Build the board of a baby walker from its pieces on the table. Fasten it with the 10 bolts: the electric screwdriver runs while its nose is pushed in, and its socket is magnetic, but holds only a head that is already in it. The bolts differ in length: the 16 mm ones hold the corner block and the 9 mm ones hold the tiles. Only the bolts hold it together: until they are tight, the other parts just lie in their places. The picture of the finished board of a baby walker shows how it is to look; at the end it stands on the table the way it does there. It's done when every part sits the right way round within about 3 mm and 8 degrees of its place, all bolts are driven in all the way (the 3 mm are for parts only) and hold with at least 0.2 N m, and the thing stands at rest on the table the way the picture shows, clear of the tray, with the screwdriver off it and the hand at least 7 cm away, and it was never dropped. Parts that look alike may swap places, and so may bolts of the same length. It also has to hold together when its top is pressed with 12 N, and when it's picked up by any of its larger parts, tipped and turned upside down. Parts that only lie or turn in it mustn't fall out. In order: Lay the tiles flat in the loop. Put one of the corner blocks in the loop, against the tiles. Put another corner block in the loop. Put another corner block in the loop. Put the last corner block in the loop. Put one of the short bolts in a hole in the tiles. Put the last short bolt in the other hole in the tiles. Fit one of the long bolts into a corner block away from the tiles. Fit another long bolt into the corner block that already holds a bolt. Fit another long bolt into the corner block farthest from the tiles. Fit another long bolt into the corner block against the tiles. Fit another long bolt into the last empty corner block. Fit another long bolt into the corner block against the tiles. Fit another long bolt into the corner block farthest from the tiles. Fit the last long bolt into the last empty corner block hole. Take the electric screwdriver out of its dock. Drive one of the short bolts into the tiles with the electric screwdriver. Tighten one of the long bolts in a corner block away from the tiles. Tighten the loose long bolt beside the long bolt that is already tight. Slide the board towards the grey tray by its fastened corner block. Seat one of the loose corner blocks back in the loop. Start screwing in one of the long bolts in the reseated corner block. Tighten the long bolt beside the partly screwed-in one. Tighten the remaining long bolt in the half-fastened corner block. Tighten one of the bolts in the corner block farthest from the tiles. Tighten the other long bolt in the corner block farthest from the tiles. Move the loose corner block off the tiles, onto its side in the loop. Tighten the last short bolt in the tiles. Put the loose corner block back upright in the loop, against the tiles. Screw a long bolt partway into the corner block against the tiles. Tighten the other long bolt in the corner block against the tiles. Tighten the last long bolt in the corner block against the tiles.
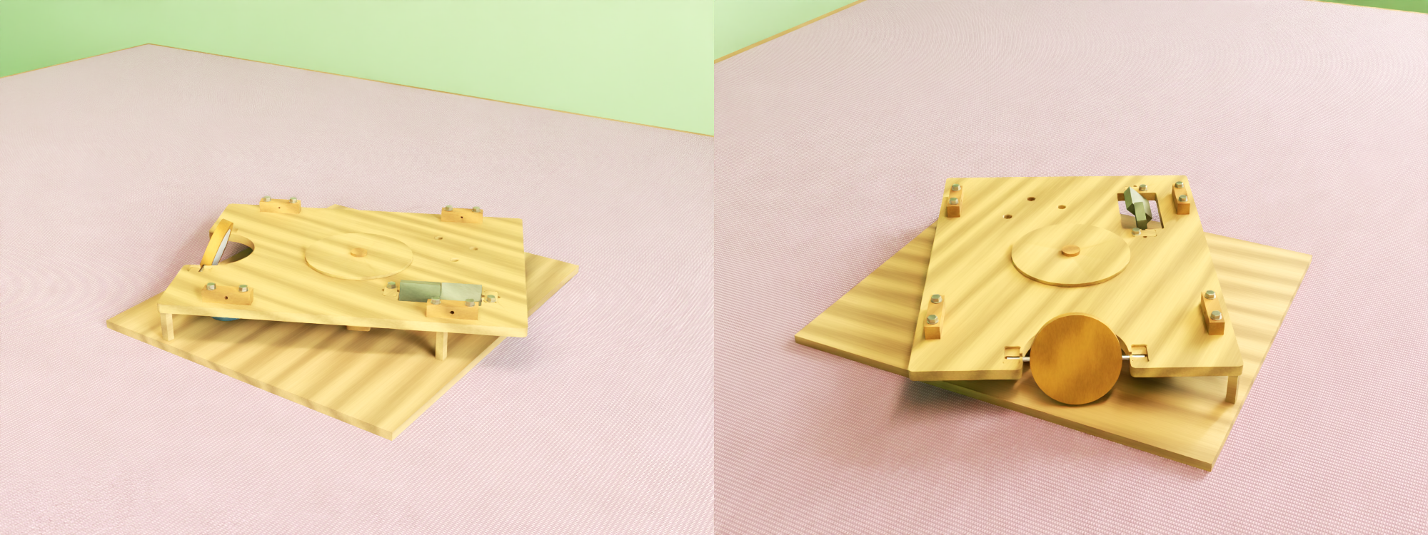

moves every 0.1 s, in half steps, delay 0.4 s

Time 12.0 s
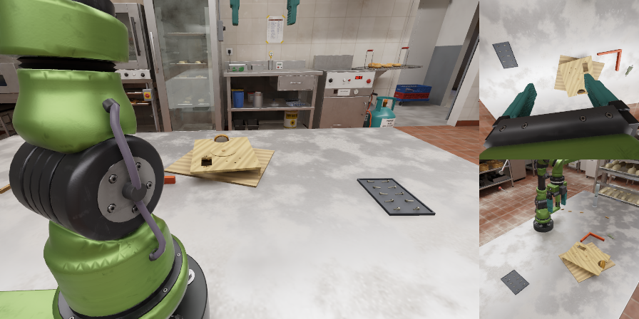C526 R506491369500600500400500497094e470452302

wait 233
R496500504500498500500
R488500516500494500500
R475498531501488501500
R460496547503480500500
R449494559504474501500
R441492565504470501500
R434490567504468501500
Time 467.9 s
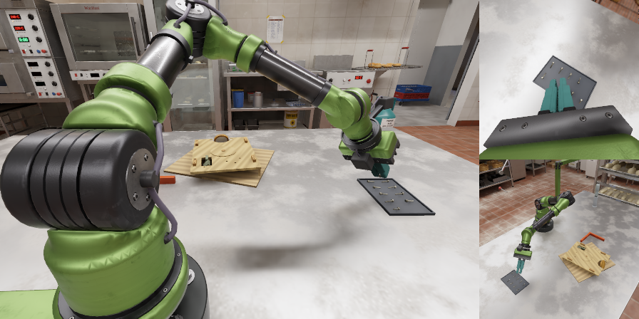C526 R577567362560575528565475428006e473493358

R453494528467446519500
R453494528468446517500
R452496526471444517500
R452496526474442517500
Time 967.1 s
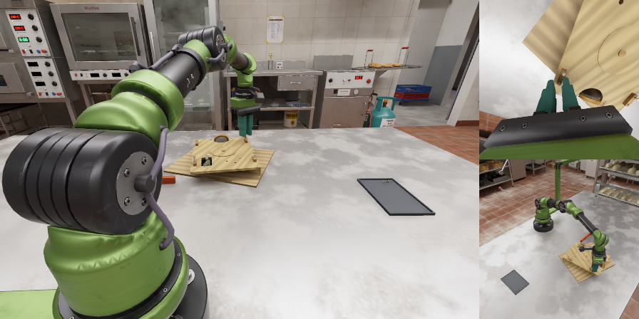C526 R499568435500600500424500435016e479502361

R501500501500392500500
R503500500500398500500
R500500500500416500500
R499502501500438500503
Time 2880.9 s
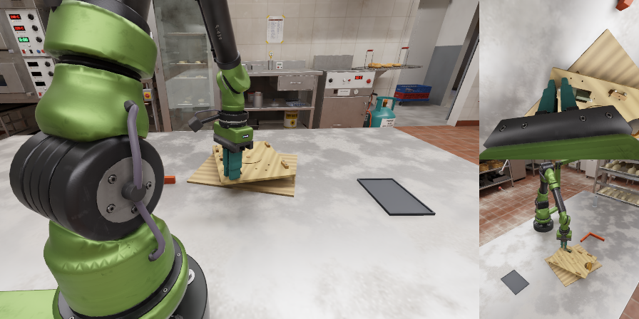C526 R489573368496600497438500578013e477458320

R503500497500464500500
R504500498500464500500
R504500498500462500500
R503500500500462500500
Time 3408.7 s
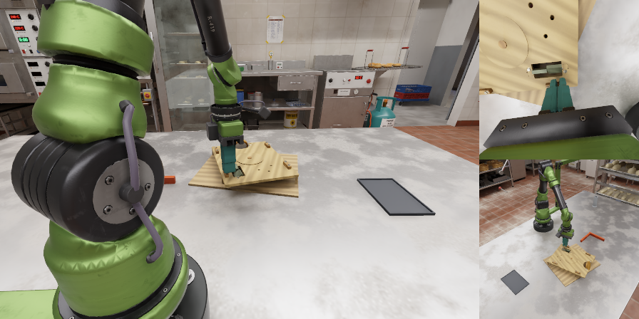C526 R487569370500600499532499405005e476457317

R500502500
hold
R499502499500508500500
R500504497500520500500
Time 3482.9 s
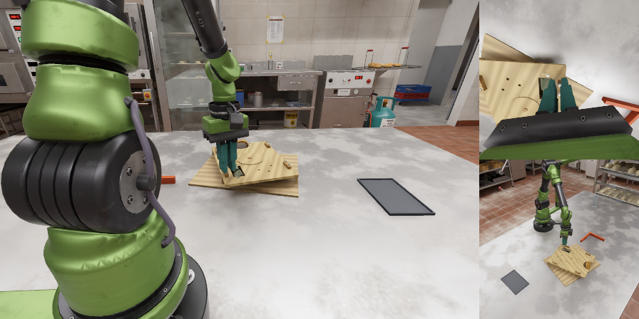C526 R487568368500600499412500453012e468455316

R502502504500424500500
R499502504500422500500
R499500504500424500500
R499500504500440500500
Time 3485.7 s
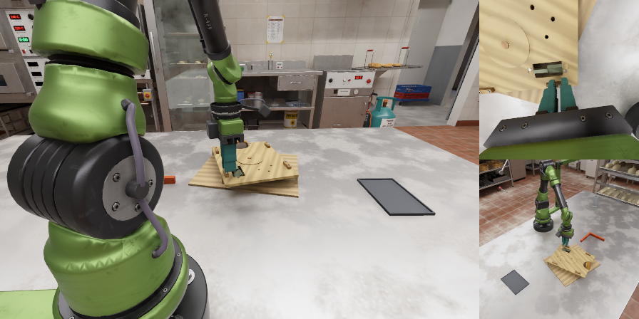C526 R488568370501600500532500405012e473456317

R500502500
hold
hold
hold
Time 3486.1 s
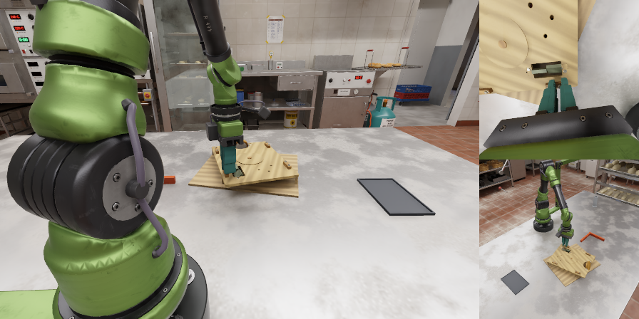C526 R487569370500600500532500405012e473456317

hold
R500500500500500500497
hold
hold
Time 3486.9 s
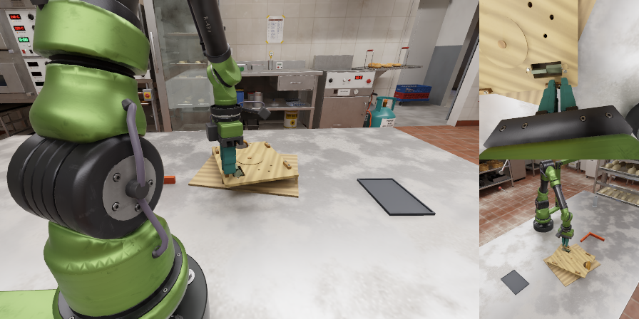C526 R487570370501600500532500405012e474456317

hold
hold
R500500500500500500507
hold
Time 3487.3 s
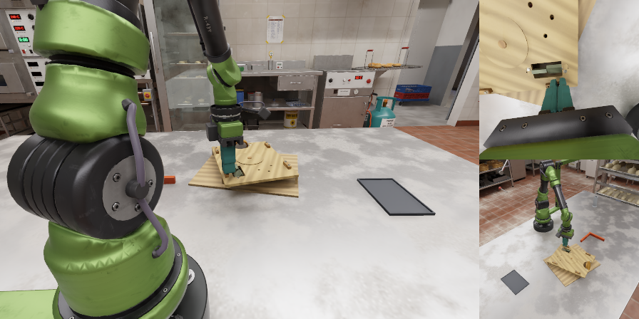C526 R487570370500600500532500405005e473456317

hold
hold
hold
hold
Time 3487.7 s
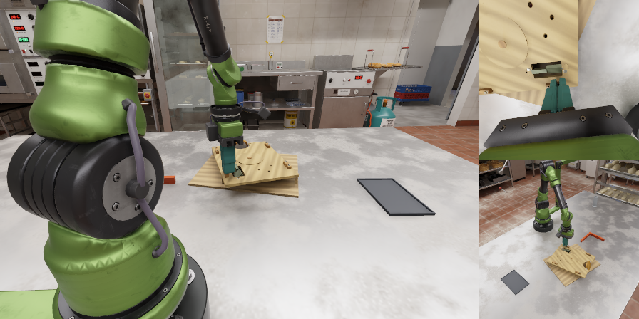C526 R487570370500600500532500405005e473456317

hold
hold
hold
hold
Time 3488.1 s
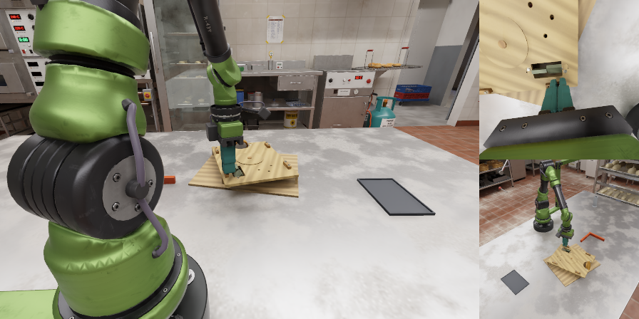C526 R487570370500600500532500405005e473456317

hold
hold
hold
R501500499500504500500
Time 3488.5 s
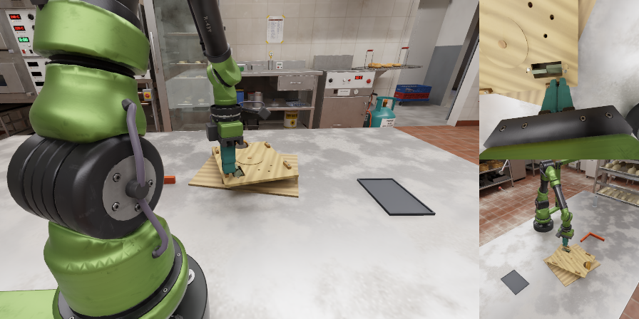C526 R487570370500600500532500405005e473456317

R501502499500514500500
R501502499500530500500
R501502499499546499500
R501502499499556499500
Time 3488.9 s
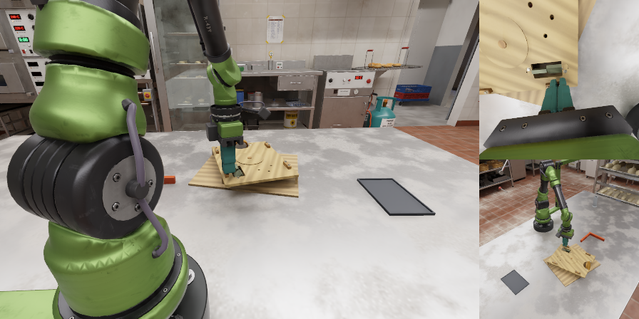C526 R487570370500600500532500405005e473456317

R500502497500560500500
R500502497500562500500
R500502497500562500500
R498502496500562500500
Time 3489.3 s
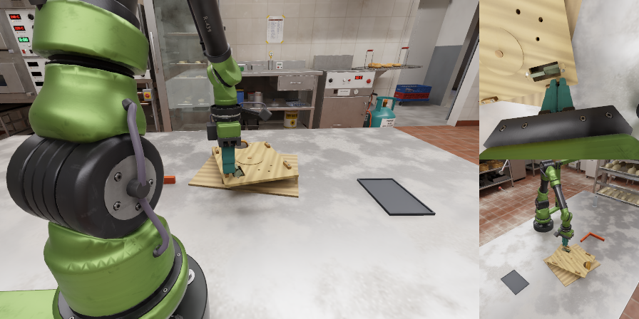C526 R487569370500600500512500401005e473456318

R500502497501562499500
R499502499500562500500
R497502497500562500500
R497504497500562500500
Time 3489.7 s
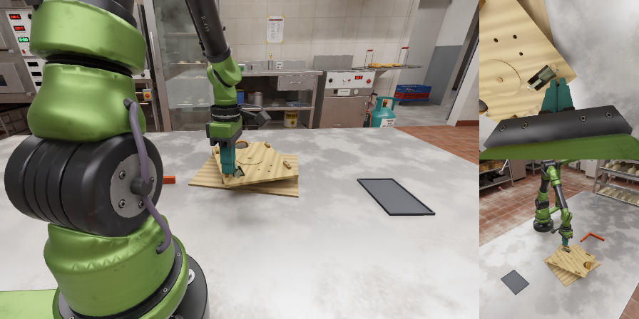C526 R487570369500600499468499405005e471456318

R498504496500560500500
R498504496500560500500
R497504497500562500500
R497504497499562501500
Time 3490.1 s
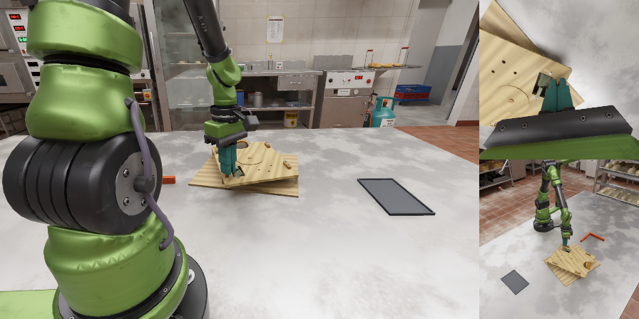C526 R487570369500600500429500429005e469456318

R499504499499562501500
R499504499499562499500
R497504500499562499500
R496504499500560500500
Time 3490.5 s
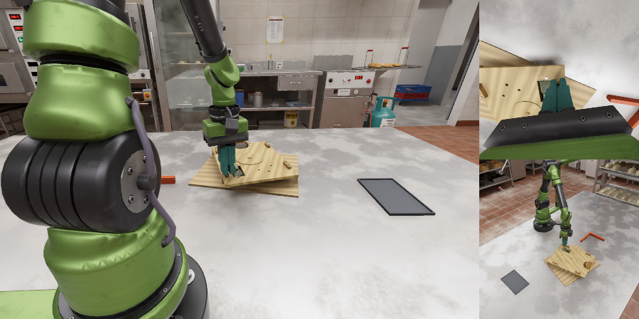C526 R486570368500600500406500467005e468456318

R497504500500560500500e483502506
R497502500500562500500
R496502502500562500500
R496502502500562500500
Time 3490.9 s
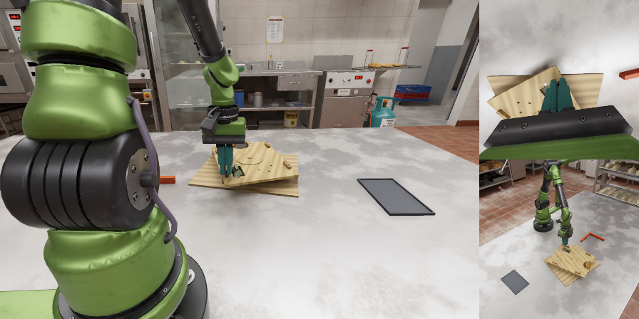C526 R486570368500600500401500512005e466456318

R496502502500560500500
R499502501500560500500
R499502501500562500500
R499502501500562500500
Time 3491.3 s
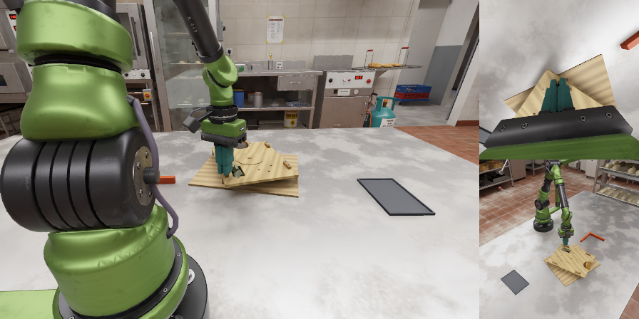C526 R485570368500600500416500554005e463456319

R499502501500562500500
R500502503500558500500
R500502503500546500500
R500502503500532500500
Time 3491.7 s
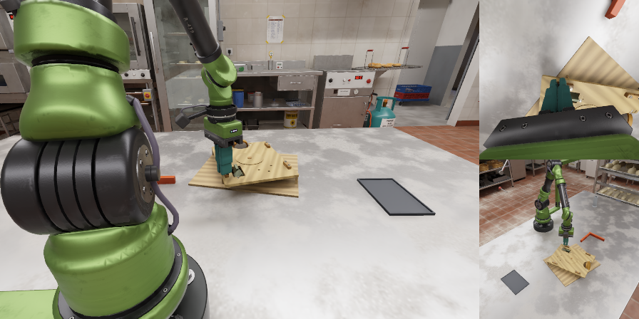C526 R485570369501600500448500586005e461457320

R499502501500516500500
R500502500
hold
hold
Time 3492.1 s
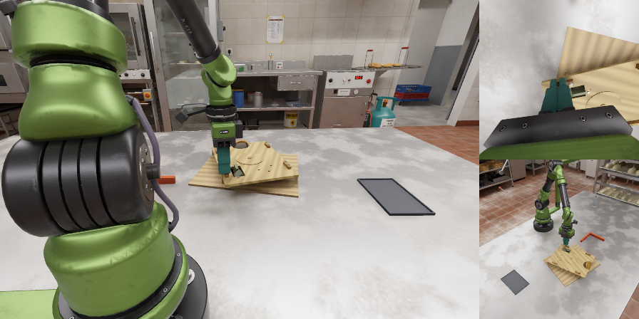C526 R485570369500600500487500599005e458457321

hold
R500502500500498500514
R500502500500498500506
hold
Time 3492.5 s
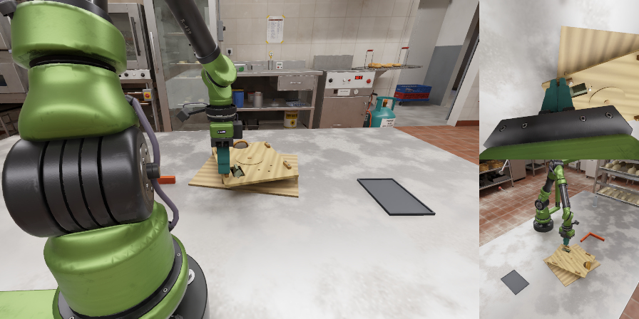C526 R485570369500600500494500600005e458457321

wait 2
R500500500
R500498500
R500494500500500500500
R500490500500502500500
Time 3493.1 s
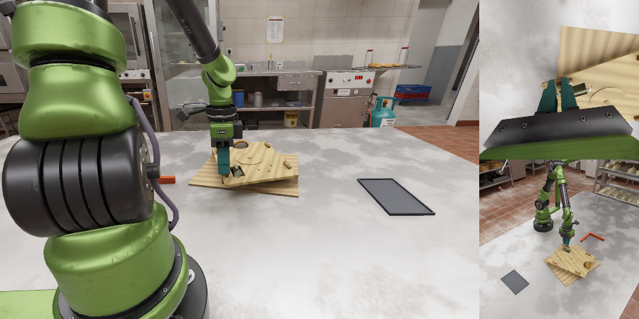C526 R485570370500600500494500600011e458457321

R500490500
R500494500
hold
R499498499500494500504
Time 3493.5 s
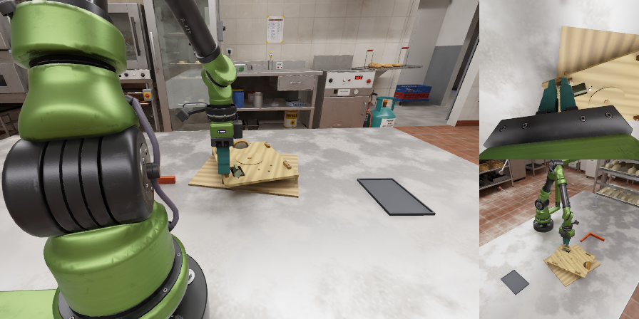C526 R485569369500600500494500600011e458457321

R499498499500480500500
R500500497500462500500
R503500497500442500500
R503500497500428500500
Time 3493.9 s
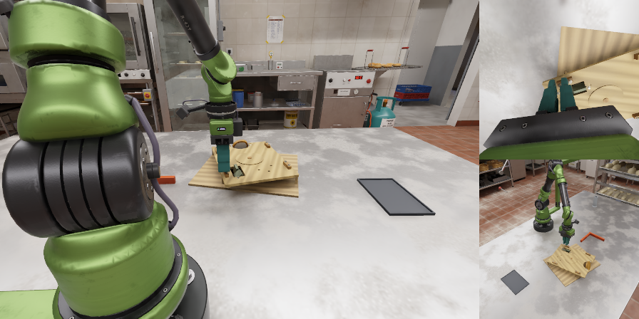C526 R485568369500600500494500600011e458457320

R503498497500422500497
R501498496500422500500
R503500497499424501500
R504500498499424501500
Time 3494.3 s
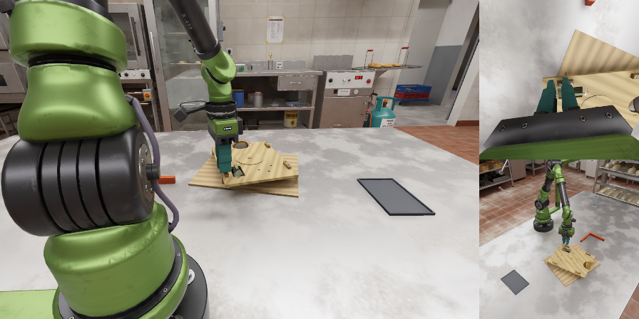C526 R485568369500600500462500592015e460456319

R504500498500424500500
R503500500500422500500
R503500500500422500500
R504500501500424500500
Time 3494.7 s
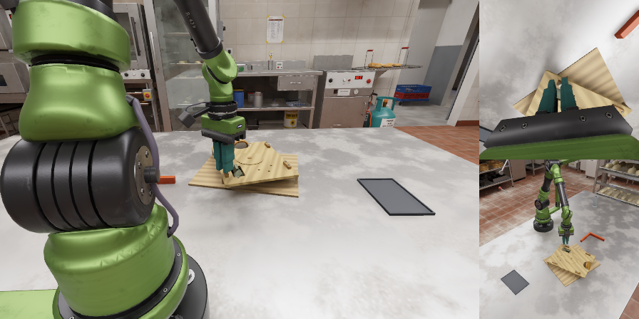C526 R485568368500600500418500557012e463456318

R506500500500424500500
R504500501500424500500
R503500500500422500500
R503500500500422500500
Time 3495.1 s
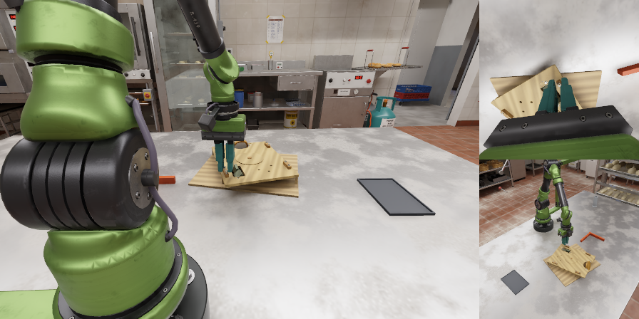C526 R486568368500600500400500504012e465455317

R503500503500424500500
R504500504500424500500
R503500503500422500500
R501500501500422500500
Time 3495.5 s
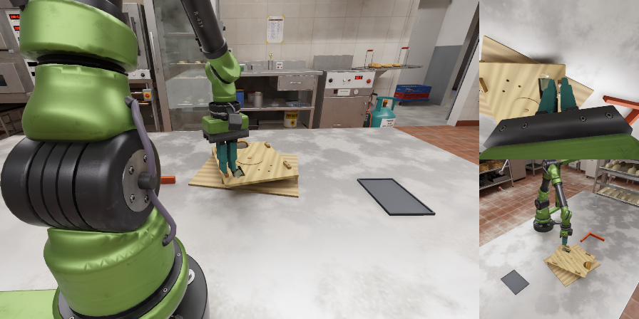C526 R487568368500600500410500456012e467455317

R502500504500424500500
R502500504500424500500
R500500503500424500500
R500500503500428500500
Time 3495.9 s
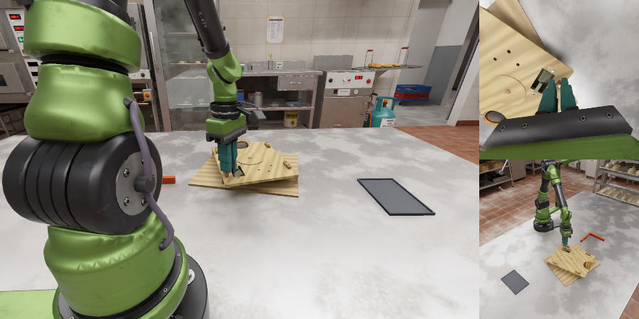C526 R487568369500600500455500411012e469456317

R500500503500444500500
R500500503500462500500
R500500500500482500500
R500500500
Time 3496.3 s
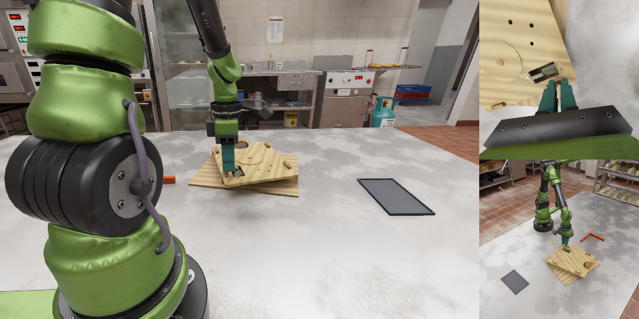C526 R487568369500600500509500400012e471456316

hold
R500500500500500500500
hold
hold
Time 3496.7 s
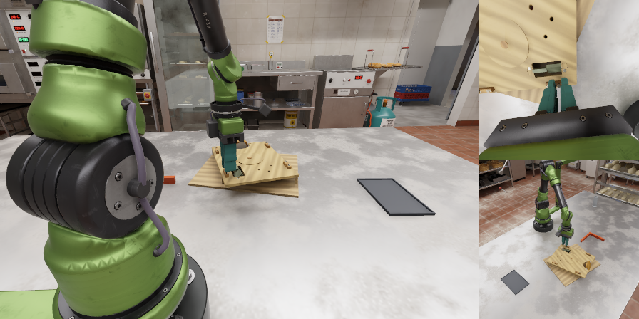C526 R488568370500600500532500405012e472456316

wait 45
R499500501
R499498501
R495496506
R491498510
R488498513
R485498516
R485500516
R486502512
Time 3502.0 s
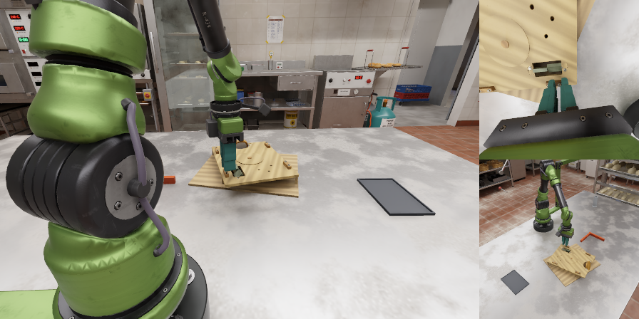C526 R487567370500600500532500405012e472456316

R492502509
R497502506
hold
hold
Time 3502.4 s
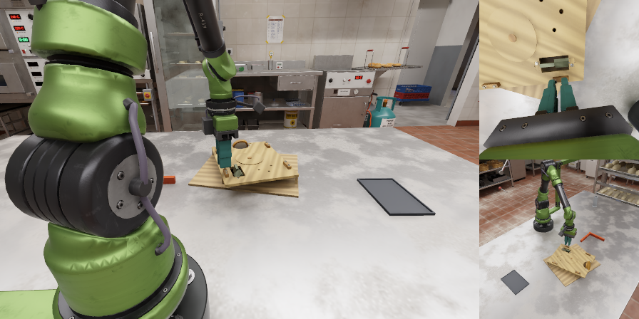C526 R484567373500600500532500405012e472456318

R500500500
hold
hold
hold
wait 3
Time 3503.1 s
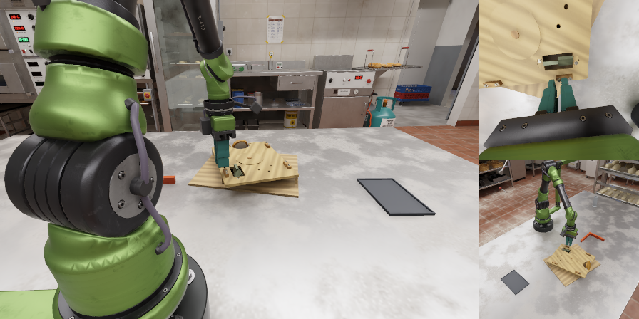C526 R483567375500600500532500405012e472457319

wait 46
R500502500
R500504500
R501506499
R501506499
R501506499
R500504500
hold
R500502500
